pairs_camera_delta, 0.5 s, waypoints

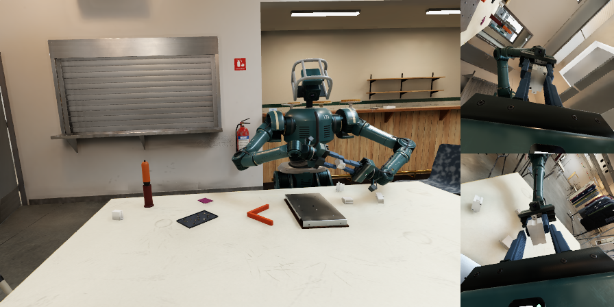R 482 39 1200, 95 29 14, 31 -72 -62, 47. L 510 49 1203, -95 -29 -13, 30 -72 -62, 26. Base. Camera 467, -4 -98 -18

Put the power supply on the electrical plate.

R: position x=+3 y=+1 z=+1 rotation rx=+0.0 ry=+0.1 rz=+0.0 grip=-27 | L: position x=+0 y=+0 z=+0 grip=-10
